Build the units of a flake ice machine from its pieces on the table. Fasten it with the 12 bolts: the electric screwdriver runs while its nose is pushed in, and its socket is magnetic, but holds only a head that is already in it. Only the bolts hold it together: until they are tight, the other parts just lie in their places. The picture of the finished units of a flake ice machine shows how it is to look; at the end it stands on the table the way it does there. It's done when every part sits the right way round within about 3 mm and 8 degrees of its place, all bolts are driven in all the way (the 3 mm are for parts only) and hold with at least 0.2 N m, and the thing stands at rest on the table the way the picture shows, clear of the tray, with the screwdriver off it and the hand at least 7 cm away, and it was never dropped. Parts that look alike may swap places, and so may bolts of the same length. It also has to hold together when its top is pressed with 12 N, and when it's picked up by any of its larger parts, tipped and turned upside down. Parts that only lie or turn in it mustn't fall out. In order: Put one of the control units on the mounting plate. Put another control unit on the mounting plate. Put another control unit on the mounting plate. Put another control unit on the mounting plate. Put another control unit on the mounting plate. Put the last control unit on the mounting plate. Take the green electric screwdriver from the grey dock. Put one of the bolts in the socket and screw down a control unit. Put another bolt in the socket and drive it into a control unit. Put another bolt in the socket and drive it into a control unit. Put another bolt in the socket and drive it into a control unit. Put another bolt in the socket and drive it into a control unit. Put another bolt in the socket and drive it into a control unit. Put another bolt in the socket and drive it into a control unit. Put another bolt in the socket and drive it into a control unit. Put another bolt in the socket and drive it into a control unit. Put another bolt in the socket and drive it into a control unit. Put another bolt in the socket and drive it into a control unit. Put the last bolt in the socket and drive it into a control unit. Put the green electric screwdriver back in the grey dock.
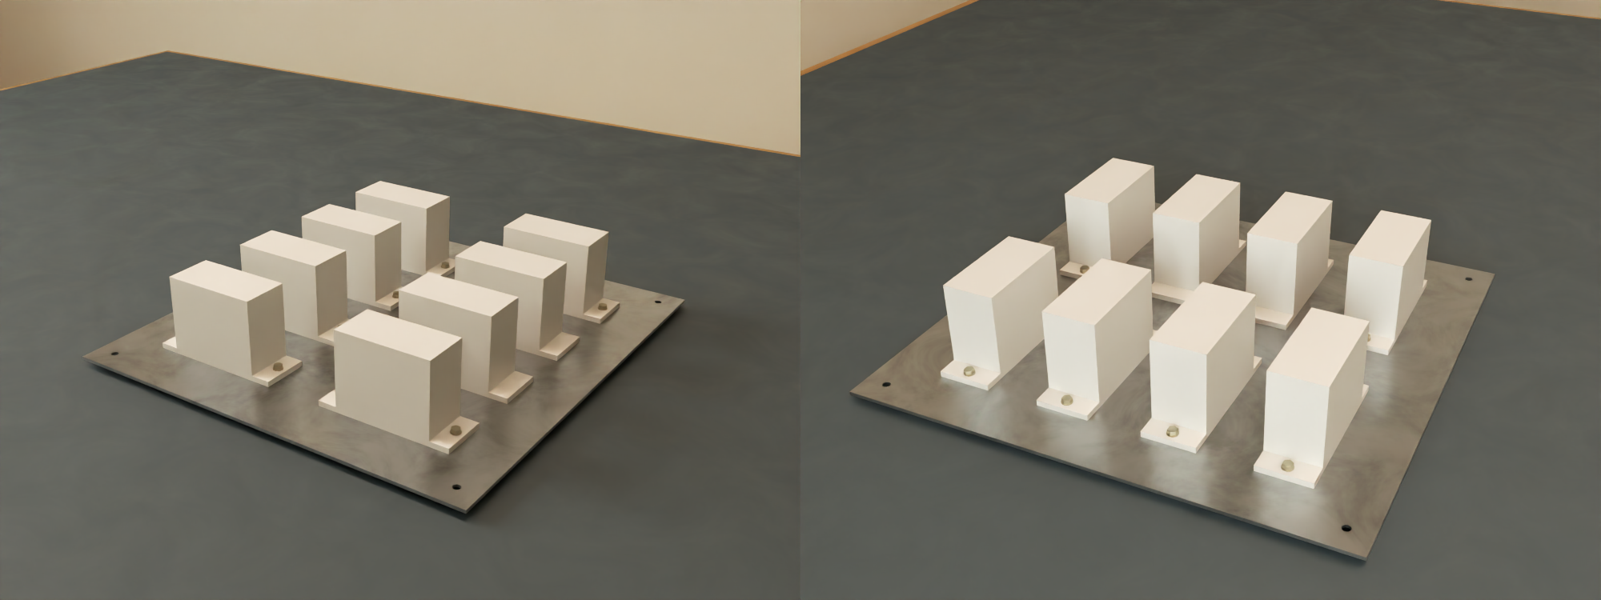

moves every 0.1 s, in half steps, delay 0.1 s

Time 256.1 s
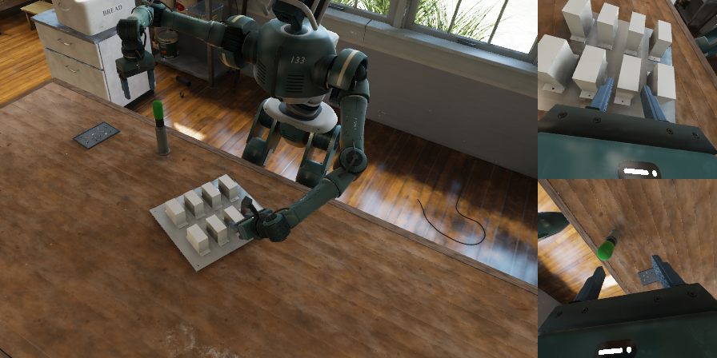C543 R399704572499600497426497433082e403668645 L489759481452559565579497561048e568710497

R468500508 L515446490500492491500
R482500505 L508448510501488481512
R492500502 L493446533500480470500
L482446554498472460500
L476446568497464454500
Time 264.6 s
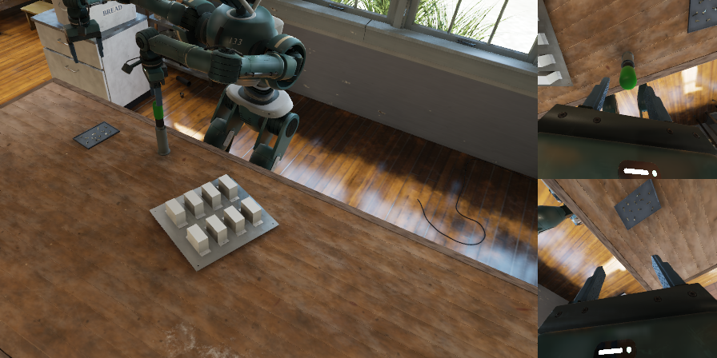C543 R344704625498600498416497446082e366667695 L414715578498600500457499590060e474657534

L500558500
L500550500
L500538500
L500528500
L500518500
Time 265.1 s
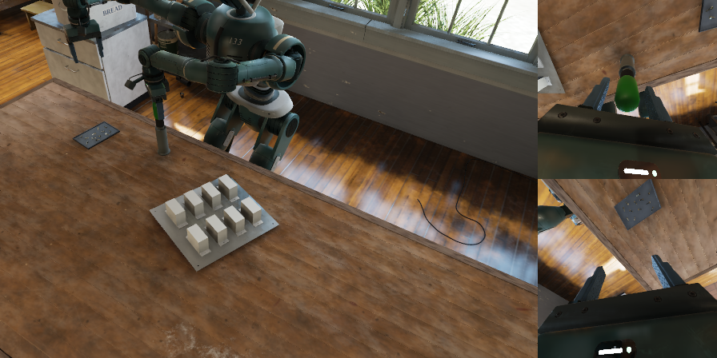C543 R344704625498600498416497446082e366667695 L414729579498600501457499590060e473663534

L500510500
hold
hold
L500500500500500500460
L500500500500500500460
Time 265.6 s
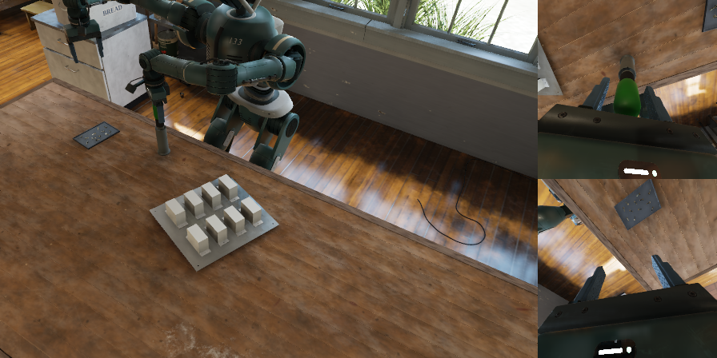C543 R344704625498600498416497446082e366667695 L414732579498600501457499590060e472665533

L500500500500500500460
L500500500500500500460
L500500500500500500463
hold
hold
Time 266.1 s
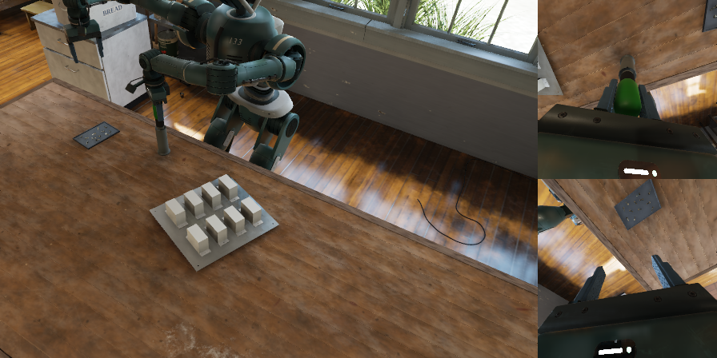C543 R344704625498600498416497446082e366667694 L414732579498600500457499590035e472665533

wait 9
L500494500
L500486500
L500472500
L499462498
L499466498
L500478500
